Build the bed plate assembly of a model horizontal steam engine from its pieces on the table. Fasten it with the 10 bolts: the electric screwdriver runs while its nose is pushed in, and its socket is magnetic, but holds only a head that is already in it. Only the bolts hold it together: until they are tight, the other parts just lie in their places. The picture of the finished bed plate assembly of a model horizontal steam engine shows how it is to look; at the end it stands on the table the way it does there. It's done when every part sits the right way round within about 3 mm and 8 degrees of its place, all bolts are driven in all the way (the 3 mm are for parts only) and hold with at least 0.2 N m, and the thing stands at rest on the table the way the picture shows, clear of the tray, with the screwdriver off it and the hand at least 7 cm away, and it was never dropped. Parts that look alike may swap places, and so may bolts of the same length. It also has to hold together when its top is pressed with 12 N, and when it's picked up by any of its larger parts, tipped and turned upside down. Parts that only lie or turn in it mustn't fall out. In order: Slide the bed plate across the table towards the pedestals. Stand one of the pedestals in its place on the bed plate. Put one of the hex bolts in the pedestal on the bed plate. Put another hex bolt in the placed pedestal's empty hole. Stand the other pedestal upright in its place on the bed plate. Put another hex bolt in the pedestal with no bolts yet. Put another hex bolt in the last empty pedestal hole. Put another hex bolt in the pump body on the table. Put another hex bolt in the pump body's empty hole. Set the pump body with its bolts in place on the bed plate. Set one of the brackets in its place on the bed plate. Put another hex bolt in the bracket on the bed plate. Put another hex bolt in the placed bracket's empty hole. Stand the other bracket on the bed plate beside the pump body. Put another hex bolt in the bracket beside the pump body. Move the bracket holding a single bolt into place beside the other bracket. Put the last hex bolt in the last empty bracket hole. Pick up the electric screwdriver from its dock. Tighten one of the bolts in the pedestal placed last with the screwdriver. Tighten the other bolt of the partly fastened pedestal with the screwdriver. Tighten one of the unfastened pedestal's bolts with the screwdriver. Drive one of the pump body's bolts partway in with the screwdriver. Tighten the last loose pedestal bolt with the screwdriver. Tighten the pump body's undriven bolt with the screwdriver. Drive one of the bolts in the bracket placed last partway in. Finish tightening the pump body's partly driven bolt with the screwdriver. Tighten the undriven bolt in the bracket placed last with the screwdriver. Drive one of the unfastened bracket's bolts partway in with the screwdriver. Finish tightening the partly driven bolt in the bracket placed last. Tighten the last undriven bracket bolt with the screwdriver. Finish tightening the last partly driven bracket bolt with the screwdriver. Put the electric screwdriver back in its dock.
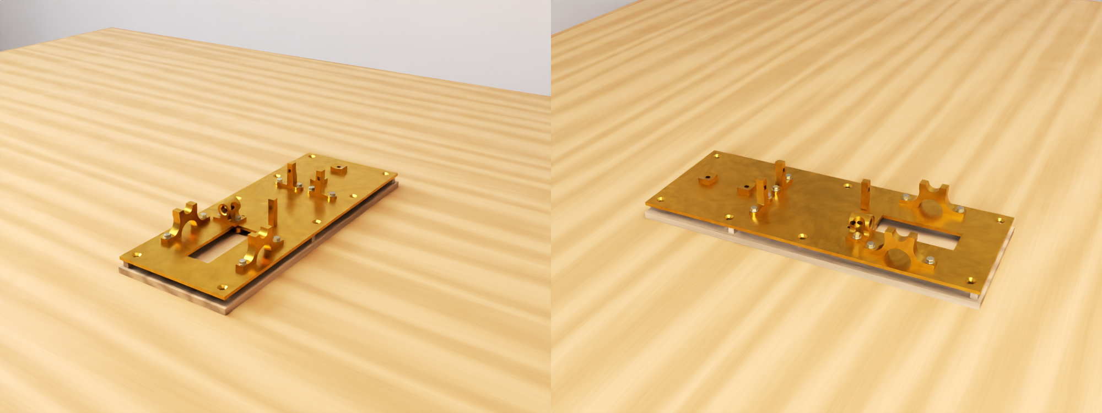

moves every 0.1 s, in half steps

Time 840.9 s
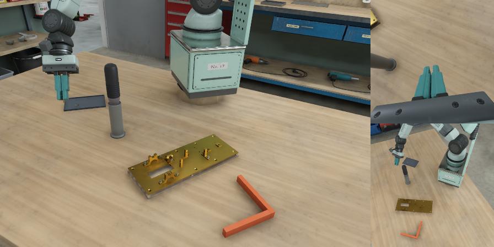C532 R407601439509583446401500484006e438487502

R567502405525444511500
R576502412524446512500
R580498416523446514500e556496393
R583498426521446515500
R586498434519446518500
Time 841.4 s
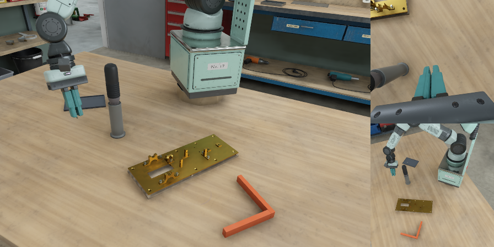C532 R426601415520594474422500438006e452486471

R597500437517444520500
R599502444515446520500
R602504452512446523500
R602502462511446525500
R605500471508446525500
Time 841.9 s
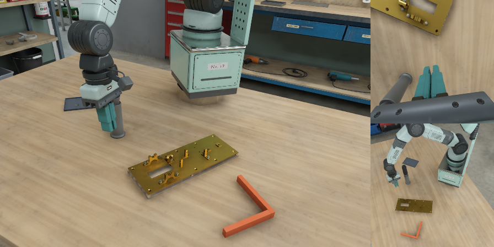C532 R452602400508600495462499407006e475482451

R606498479505446525500
R606500492502446525500
R611504499499446526500
R611508507498446527500
R606508513497446526500
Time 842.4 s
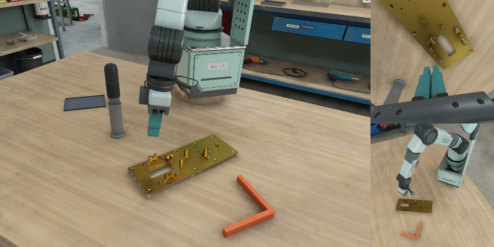C532 R484602397483599496517499402006e506476444

R601514516494450523500
R590522520492456519500
R571530521493462515500
R545534514495472512500
R529542512496482507500
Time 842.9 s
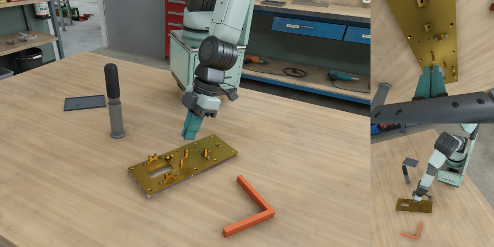C532 R504608402472594482552499414006e539480444

R516546506496490505500
R509542502
R503534500
R498522499
R501516498
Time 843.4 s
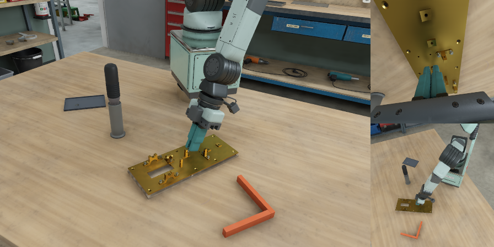C532 R507619403471593478557499418006e547489440

R501512498
R500508500
hold
hold
R500500500
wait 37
R500502500
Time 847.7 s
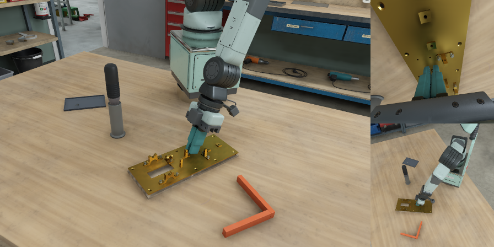C532 R507620403471593478557499418006e548491439

R500504500
R500504500
R500504500
R500506500
R500506500
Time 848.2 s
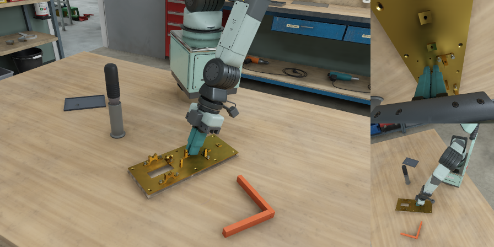C532 R507621403471593478557499418006e548492439

hold
hold
hold
hold
hold
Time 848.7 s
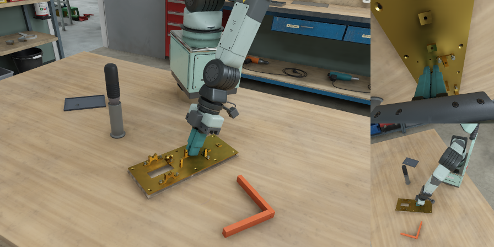C532 R507622403471593478557499418006e548492439

R500500500500500500514
R500500500500500500504
hold
R500502500
hold
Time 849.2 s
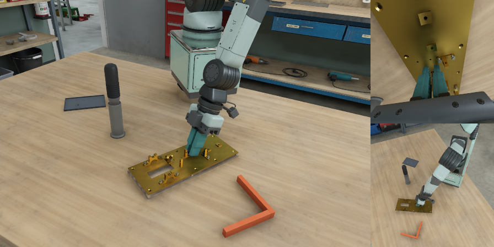C532 R507622403471593478557499418010e548492439

hold
hold
hold
hold
hold
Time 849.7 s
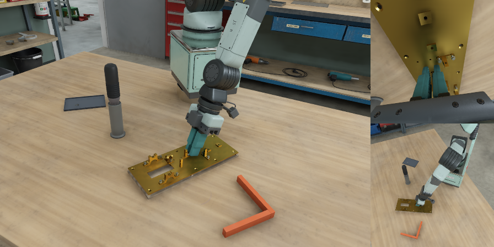C532 R507622403471593479557499418010e548492439

hold
hold
hold
hold
hold
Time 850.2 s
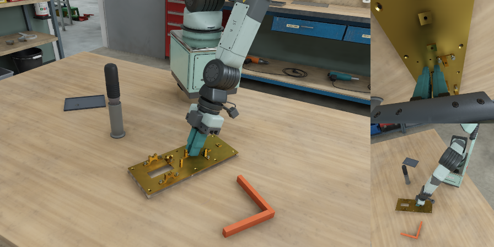C532 R507622403471593479557499418010e548493439

hold
hold
hold
hold
hold
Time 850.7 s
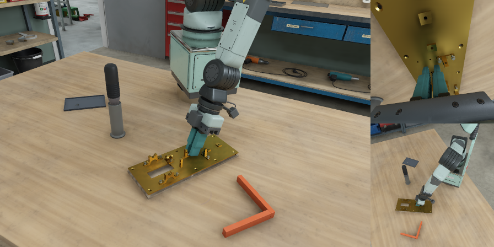C532 R507622403471593479557499418010e548493439

hold
hold
hold
hold
hold
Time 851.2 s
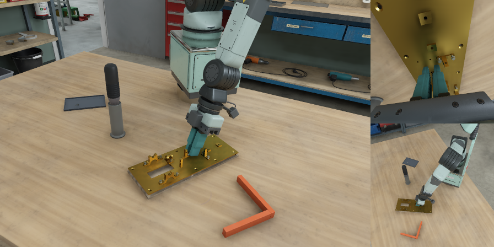C532 R507622403471593479557499418010e548493439

hold
hold
hold
hold
hold
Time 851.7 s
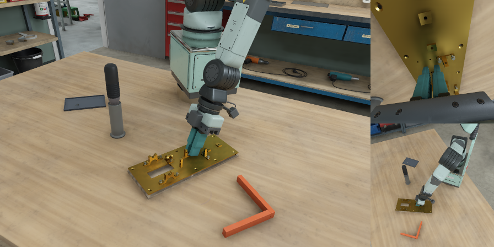C532 R507622403471593479557499418010e548493439

hold
hold
hold
hold
hold
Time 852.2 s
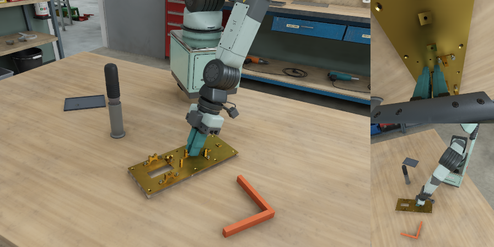C532 R507622403471593479557499418010e548493439

hold
hold
hold
hold
hold
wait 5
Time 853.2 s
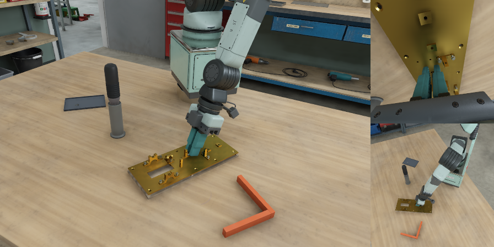C532 R507622403471593479557499418010e548493439

hold
hold
hold
hold
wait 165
R500500500
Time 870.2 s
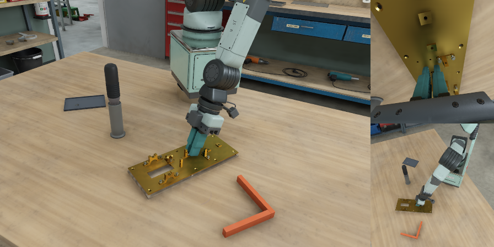C532 R507622403471593479557499418010e548493439

R504492501
R506484502500498500500
R503474503500496500500
R499468502501490498500
R498466499503482497500
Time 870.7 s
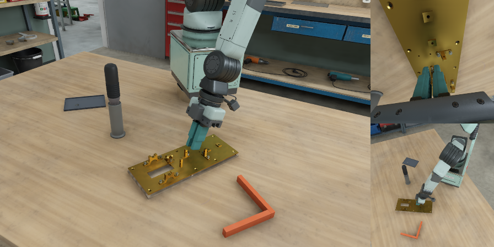C532 R508616403473594477562499421010e547487441

R498472499505472494507
R497482497508460494500
R494492495509450492500
R494500495512442492500
R493502496514438493500
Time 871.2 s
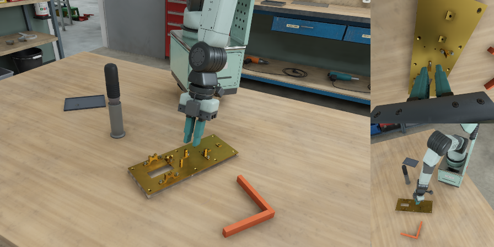C532 R507613402489597477589500455017e527479441

R493502496515436494500
R493500496515434494500e349504509
R491500495515434497500
R493500496516436500500
R493500496516436500500
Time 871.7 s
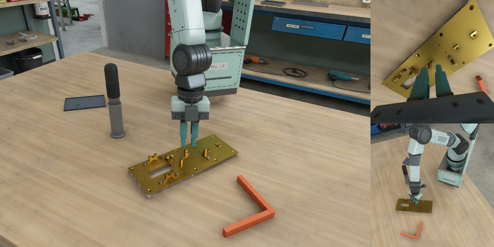C532 R505613401501599489599500514017e492482443

R493498496514438502500
R495500496510446503500
R498502496510452503500
R498504499507464504500
R498506499505474504500
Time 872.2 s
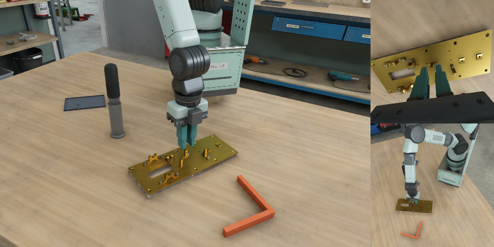C532 R503613401501600499584500554017e479489444

R500510500503486503500
R499512502502494501500
R499508502
R500504500
hold
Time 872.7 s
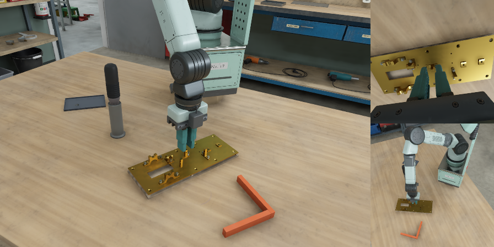C532 R503615401500600500582500558017e479491443

hold
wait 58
R500506500
R500512500
R501514498
R501512498
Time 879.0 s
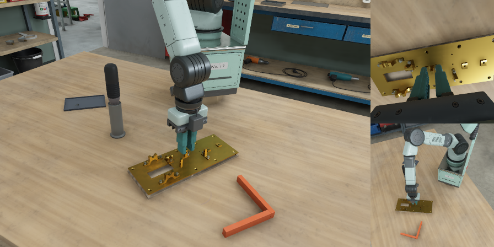C532 R503617400500600500582500558017e480492442

R500510500500498500500
hold
R498502499
hold
hold
hold
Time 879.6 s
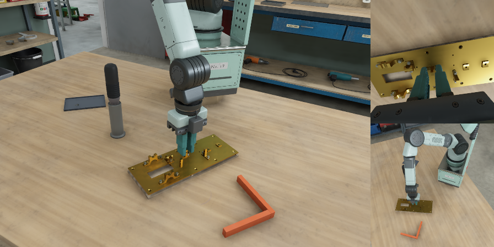C532 R503618400500600500581500558017e480493441

Re510496498
hold
hold
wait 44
R500500500500500500483
hold
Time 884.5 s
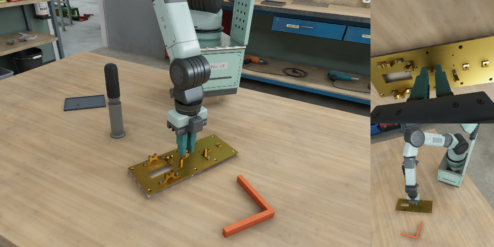C532 R503618400500600500581500558012e481493441

hold
hold
hold
hold
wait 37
R502498501
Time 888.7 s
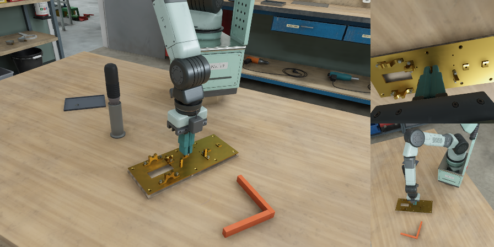C532 R503618400500600500581500558005e481493441

R502494501500502500500
R502486501500504500500
R500478503500508500500
R502476504500516500500
R506480505501528498500
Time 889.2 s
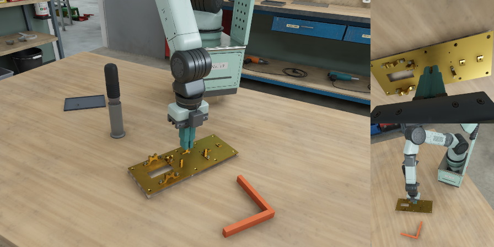C532 R504614401500600500586500551005e481489443

R509484508501540498500
R511490509500550500500
R509496511502556501500
R511498512502560501500
R512498510500564500500
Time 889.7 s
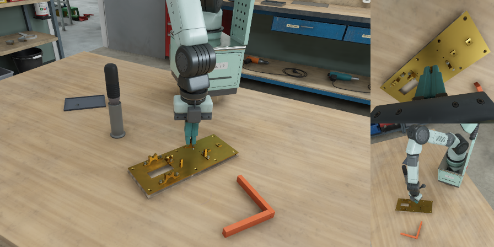C532 R507612404500600500600500502005e488484443

R512498510500566500500
R511500512500564500500
R511500512500564500500
R511500512500564500500
R511500512501562498500
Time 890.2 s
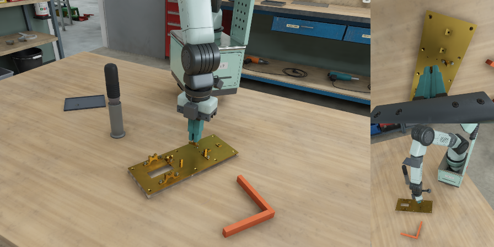C532 R510612407500600500587500450005e498481442

R511502509500554500500
R511502509500546500500
R509502508500538500500
R506504505500526500500
R503508503500516500500
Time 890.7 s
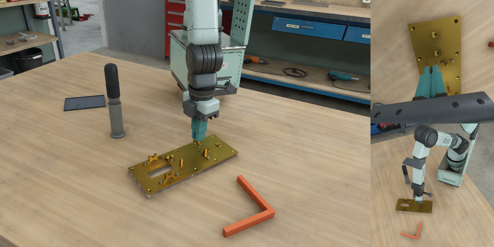C532 R512613409501600500561500420005e504479442

R503510503
R502512501500502500500
R500512500
R498510499
R498506499
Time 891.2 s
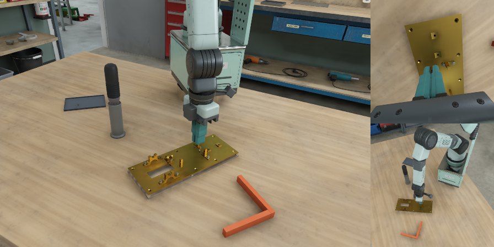C532 R512616409501600500558500418005e505482440

R500504500
hold
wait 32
R498502499
R498506499
R500506500
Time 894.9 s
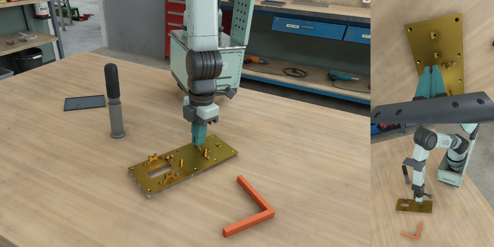C532 R512617409501600500558500418005e505482439

R500504500
R500504500
R500504500
R500504500
R500504500
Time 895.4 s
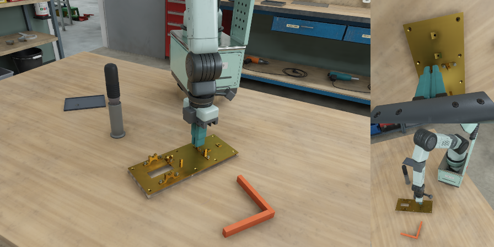C532 R512618409501600500558500418005e505483439

R500504500
R501504498
hold
R500502500
hold
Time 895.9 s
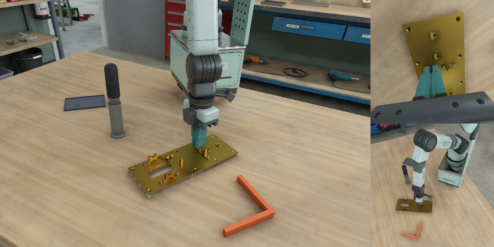C532 R512618409501600500558500418005e505484438

hold
Re514500499
hold
hold
hold
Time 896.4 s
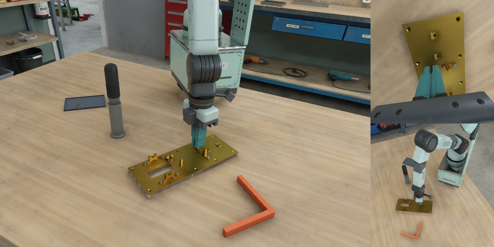C532 R512618409501600500558500419005e507484438

hold
hold
hold
hold
hold
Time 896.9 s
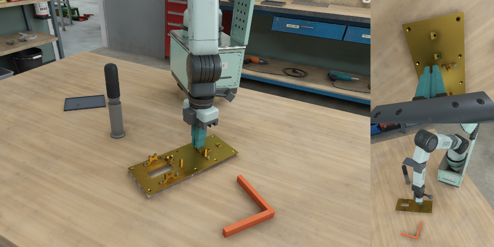C532 R512618409501600500558500419005e507484438

hold
hold
hold
hold
hold
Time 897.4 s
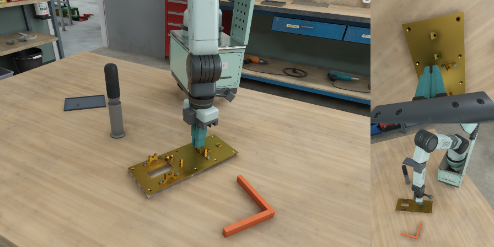C532 R512618409501600500558500419005e507484438

hold
hold
hold
hold
hold
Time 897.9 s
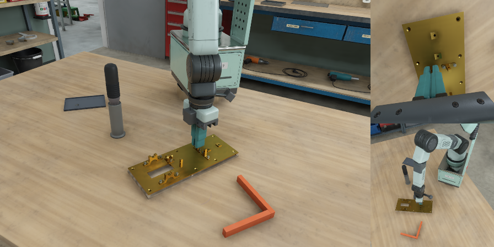C532 R512618409501600500558500419005e507484438

hold
hold
hold
hold
R500502500500500500514
R500502500500500500507
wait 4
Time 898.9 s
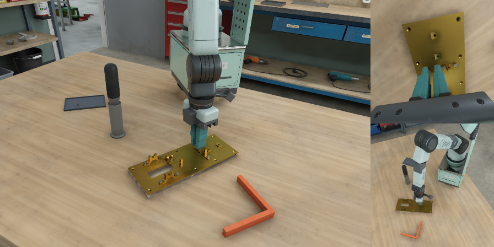C532 R512619409501600500558500419012e507484438

hold
hold
hold
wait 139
R500498500
R500494500
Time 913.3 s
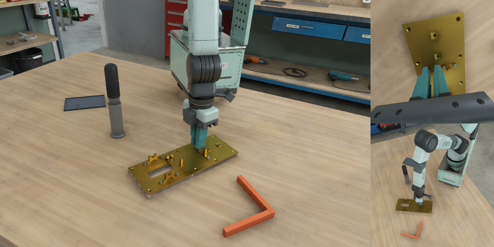C532 R512619409501600500558500419012e507484438

R499486502
R499476502
R500468500
R499460502
R497450500
